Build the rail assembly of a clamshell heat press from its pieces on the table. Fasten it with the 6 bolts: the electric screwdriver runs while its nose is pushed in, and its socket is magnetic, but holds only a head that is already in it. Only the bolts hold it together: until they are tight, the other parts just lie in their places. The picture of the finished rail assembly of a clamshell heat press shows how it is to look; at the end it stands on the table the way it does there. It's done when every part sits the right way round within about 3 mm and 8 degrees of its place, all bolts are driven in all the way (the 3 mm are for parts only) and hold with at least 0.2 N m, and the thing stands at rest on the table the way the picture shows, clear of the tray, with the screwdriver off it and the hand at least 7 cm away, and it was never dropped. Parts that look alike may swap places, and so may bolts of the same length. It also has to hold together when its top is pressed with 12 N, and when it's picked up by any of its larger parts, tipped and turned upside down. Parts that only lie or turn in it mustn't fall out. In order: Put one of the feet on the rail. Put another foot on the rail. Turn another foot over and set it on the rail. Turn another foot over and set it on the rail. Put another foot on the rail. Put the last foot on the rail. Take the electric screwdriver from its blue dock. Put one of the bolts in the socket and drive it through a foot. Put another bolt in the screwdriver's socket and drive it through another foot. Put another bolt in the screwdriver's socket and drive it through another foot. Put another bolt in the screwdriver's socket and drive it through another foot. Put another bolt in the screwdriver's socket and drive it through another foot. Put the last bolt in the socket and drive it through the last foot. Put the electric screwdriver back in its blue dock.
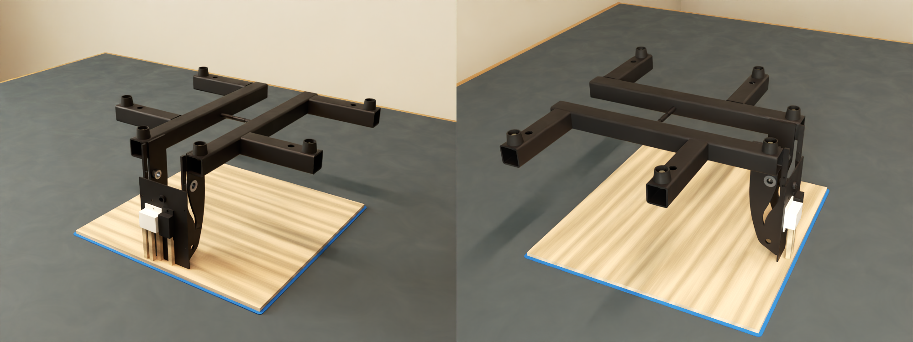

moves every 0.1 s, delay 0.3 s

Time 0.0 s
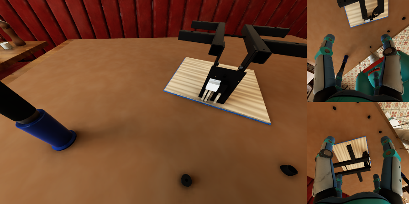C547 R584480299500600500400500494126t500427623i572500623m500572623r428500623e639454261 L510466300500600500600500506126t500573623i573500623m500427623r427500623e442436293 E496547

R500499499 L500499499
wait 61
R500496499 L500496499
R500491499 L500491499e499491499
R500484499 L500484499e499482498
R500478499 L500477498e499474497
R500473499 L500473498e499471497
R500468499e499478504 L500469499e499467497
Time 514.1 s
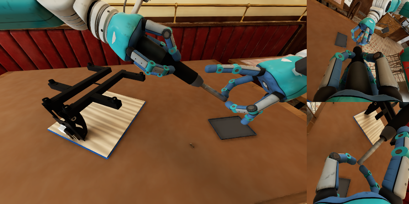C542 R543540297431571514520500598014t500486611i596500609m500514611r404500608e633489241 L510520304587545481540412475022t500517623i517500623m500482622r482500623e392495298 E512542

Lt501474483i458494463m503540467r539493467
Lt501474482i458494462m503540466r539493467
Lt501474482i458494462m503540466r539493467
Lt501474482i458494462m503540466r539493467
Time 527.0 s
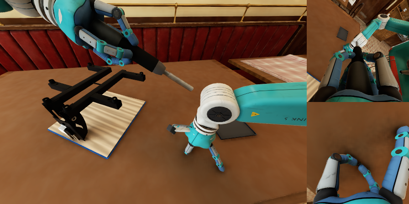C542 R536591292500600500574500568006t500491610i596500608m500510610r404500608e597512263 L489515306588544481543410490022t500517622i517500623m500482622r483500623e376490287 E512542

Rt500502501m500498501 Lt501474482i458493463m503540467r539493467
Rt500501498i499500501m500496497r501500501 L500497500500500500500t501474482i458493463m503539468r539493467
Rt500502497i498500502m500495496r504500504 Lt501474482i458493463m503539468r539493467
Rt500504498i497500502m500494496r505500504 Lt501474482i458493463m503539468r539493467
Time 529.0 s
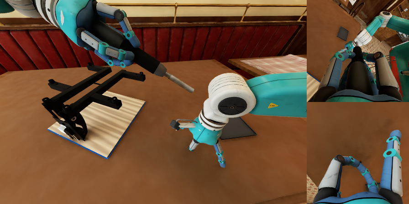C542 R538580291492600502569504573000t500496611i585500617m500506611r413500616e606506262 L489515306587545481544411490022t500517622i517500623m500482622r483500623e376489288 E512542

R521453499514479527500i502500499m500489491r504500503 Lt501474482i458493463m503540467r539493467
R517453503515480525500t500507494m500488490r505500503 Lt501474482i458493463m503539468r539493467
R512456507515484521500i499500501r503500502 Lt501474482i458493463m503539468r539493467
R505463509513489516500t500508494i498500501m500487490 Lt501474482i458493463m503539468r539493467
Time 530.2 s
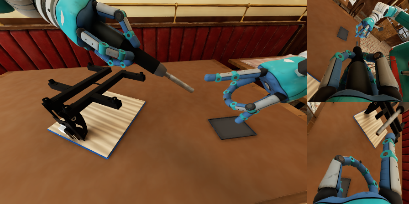C542 R543540296431571515521500598000t500496611i581500620m500506611r419500620e633488242 L490515306587545481544411490022t500517622i517500623m500482622r483500623e376489288 E512542

Lt501474482i458493463m503539468r539493467
Lt501474482i458493463m503539468r539493467
Lt501474482i458493463m503540467r539493467
Lt501474482i458493463m503540467r539493467
Lt501474482i458493463m503539468r539493467
Lt501474482i458493463m503539468r539493467
Lt501474482i458493463m503539468r539493467
Lt501474482i458493463m503540467r539493467
Lt501474482i458493463m503540467r539493467
Lt501474482i458493463m503539468r539493467
Lt501474482i458493463m503539468r539493467
Lt501474482i458493463m503539468r539493467
Lt501474482i458493463m503540467r539493467
Lt501474482i458493463m503540467r539493467
Lt501474482i458493463m503539468r539493467
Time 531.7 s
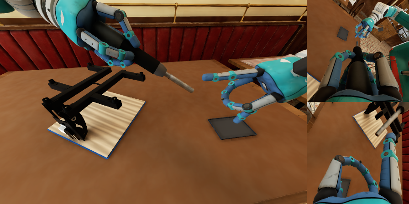C542 R543540296431571515521500598000t500496611i582500619m500506611r418500619e633488242 L489515306587545481544411490022t500517622i517500623m500482622r483500623e376489288 E512542

Lt501474482i458493463m503539468r539493467
Lt501474482i458493463m503539468r539493467
Lt501474482i458493463m503540467r539493467
Lt501474482i458493463m503540467r539493467
Lt501474482i458493463m503539468r539493467
Lt501474482i458493463m503539468r539493467
Lt501474482i458493463m503539468r539493467
Lt501474482i458493463m503540467r539493467
Lt501474482i458493463m503540467r539493467
Lt501474482i458493463m503539468r539493467
Lt501474482i458493463m503539468r539493467
Lt501474482i458493463m503539468r539493467
Lt501474482i458493463m503540467r539493467
Lt501474482i458493463m503540467r539493467
Lt501474482i458493463m503539468r539493467
Lt501474482i458493463m503539468r539493467
Lt501474482i458493463m503539468r539493467
Lt501474482i458493463m503540467r539493467
Lt501474482i458493463m503540467r539493467
Lt501474482i458493463m503539468r539493467
Lt501474482i458493463m503539468r539493467
Lt501474482i458493463m503539468r539493467
Lt501474482i458493463m503540467r539493467
Lt501474482i458493463m503540467r539493467
Lt501474482i458493463m503539468r539493467
Lt501474482i458493463m503539468r539493467
Lt501474482i458493463m503539468r539493467
L500498499t501474481i458493463m503540467r539493467
L505498499505502499500t501474481i458493463m503540467r539493467
L510499499510505497500t501474482i458493463m503539468r539493467
L514500498513508496500t501474482i458493463m503539468r539493467
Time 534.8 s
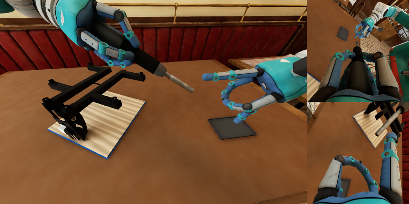C542 R543540296431571515521500598000t500496611i583500619m500506611r418500619e633488242 L489515306587545481544411490022t500517622i517500623m500482622r483500623e376489288 E512542

L516500498516509496500t501474482i458493463m503539468r539493467
L517500498517509496500t501474482i458493463m503540467r539493467
L517501498516509497500t501474482i458493463m503540467r539493467
L518502497512507497500t501474482i458493463m503539468r539493467e515505510
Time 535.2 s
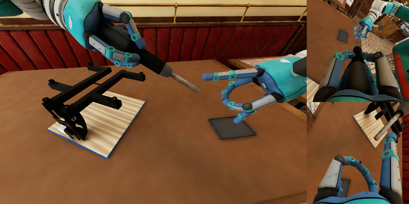C542 R543540297431571515521500598000t500496611i583500619m500506611r417500619e633488242 L494516306588544481539412473022t500517622i517500623m500482622r483500623e381493290 E512542

L518503496508504498500t501474482i458493463m503539468r539493467
L514502496504502499500t501474482i458493463m503539467r539493467
L510501496t501474482i458493463m503540467r539493467
L505500497t501474482i458493463m503540467r539493467
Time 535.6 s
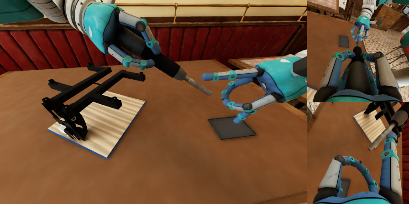C542 R543540297431571515521500598000t500496611i583500619m500506611r417500619e633488242 L502517305587544480530418451022t500517622i517500623m500482622r482500623e387496295 E512542

R500497499 Lt501474482i458493463m503539468r539493467
R499498499 Lt501474482i458493463m503539468r539493467
R499498499 Lt501474482i458493463m503539467r539493467
R500498499 Lt501474482i458493463m503540467r539493467
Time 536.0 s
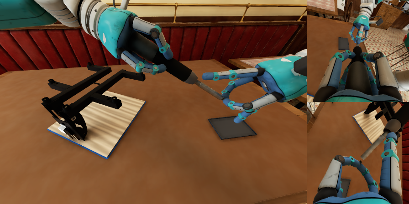C542 R543540297431571515521500598000t500496611i583500619m500506611r417500619e633488242 L506519304587544480529419449022t500517622i517500623m500482622r482500623e390497296 E512542

Lt501474482i458493463m503540467r539493467
Lt501474482i458493463m503539468r539493467
Lt501474482i458493463m503539468r539493467
Lt501474482i458493463m503539467r539493467
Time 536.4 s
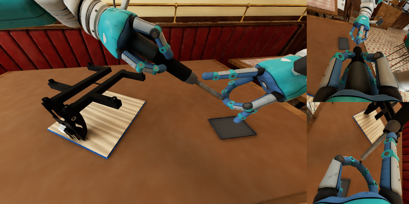C542 R543540296431571515521500598000t500496611i583500619m500506611r417500619e633488242 L506519304587544480529419449022t500517622i517500623m500482622r482500623e390497296 E512542

Lt501474482i458493463m503540467r539493467
Lt501474482i458493463m503540467r539493467
Lt501474482i458493463m503539467r539493467
Lt501474482i458493463m503539468r539493467
L501498500t501474483i458493463m503539468r539493467
L502499501t501474482i458493463m503540467r539493467
L502499500t501474482i458493463m503540467r539493467
L502498499t501474482i458493463m503539467r539493467
Lt501474483i458493463m503539468r539493467
L501498499t501474483i458493463m503539468r539493467
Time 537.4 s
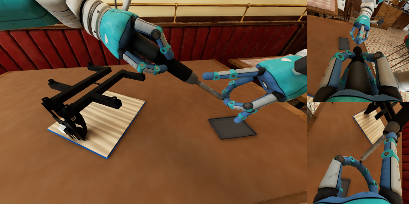C542 R543540297431571515521500598000t500496611i583500619m500506611r417500619e633488242 L507519305587545480529419449022t500517622i517500623m500482622r482500623e390497296 E512542

Lt501474482i458493463m503540467r539493467
L501498499t501474483i458493463m503540467r539493467
Lt501474482i458493463m503540467r539493467
L501498498t501474483i458493463m503539468r539493467
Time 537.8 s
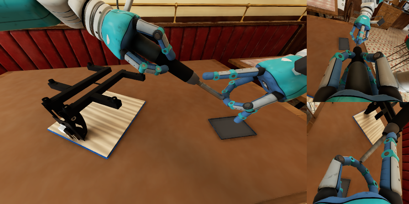C542 R543540296431571515521500598000t500496611i583500619m500506611r417500619e633488242 L507519305587545480529419449022t500517622i517500623m500482622r482500623e391497296 E512542

Lt501474483i458493463m503539468r539493467
Rt500507494 Lt501474482i458493463m503539467r539493467
Lt501474482i458493463m503540467r539493467
Lt501474482i458493463m503540467r539493467
Lt501474483i458493463m503539468r539493467
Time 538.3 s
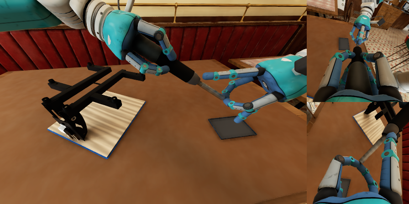C542 R543540296431571515521500598000t500496611i583500619m500506611r417500619e633488242 L508519304587544480529419449022t500517622i517500623m500482622r482500623e391497296 E512542

Lt501474483i458493463m503539468r539493467
Lt501474482i458493463m503539467r539493467
Lt501474483i458493463m503540467r539493467
Lt501474483i458493463m503540467r539493467
Lt501474482i458493463m503539467r539493467
L501498499t501474483i458493463m503539468r539493467
L501499499t501474482i458493463m503539467r539493467
L502500498t501474482i458493463m503540467r539493467
L502501498t501474483i458493463m503540467r539493467
L502501498t501474483i459493464m503539468r539493467
L503501498t501474483i459493464m503539468r539493467
Rm500487488 Lt501474482i458493463m503539467r539493467
R498498500t500507494m500488489 Lt501474483i458493463m503540467r539493467
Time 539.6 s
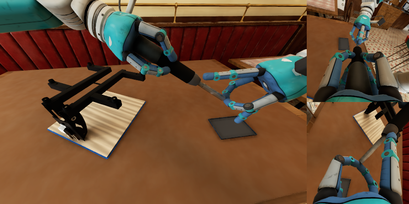C542 R543540296431571515521500598000t500495611i583500619m500506611r417500619e633488242 L508520304587544480529419449022t500517622i517500623m500482622r482500623e392498296 E512542

Rt500503498i501500500m500494496r499500499 Lt501474483i459493463m503540467r539493467
Rt500499500m500501500r499500500 Lt501474483i459493464m503539468r539493467
Rt500498500m500502500 Lt501474483i459493464m503539468r539493467
Rt500497500m500503500r499500499 Lt501474483i458493463m503539468r539493467
